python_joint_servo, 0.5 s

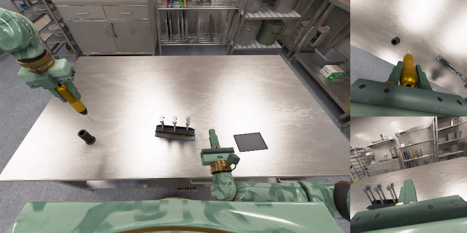R joints 25 41 -91 115 -41 -99 136, 379 -146 945, 100 5 0, 5 -100 0, 0. L joints 90 66 -84 105 127 -114 93, 443 356 1084, 0 -1 -100, 29 -96 1, 33. Torso joints 404. Base. Head 0 55. Camera 117 0 1430, 57 0 -82, 0 -100 0
right.servo_j([0.436, 0.723, -1.585, 2.013, -0.719, -1.722, 2.366])
right.gripper.move(0.000)
left.servo_j([1.577, 1.156, -1.460, 1.834, 2.210, -1.983, 1.625])
left.gripper.move(0.033)
torso.move(0.404)
base.move(0.000, 0.000, 0.000)
head.move(0.000, 0.958)

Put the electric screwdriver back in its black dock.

right.servo_j([0.435, 0.723, -1.584, 2.012, -0.719, -1.722, 2.368])
left.servo_j([1.426, 1.284, -1.431, 1.717, 2.072, -1.827, 1.304])
left.gripper.move(0.024)
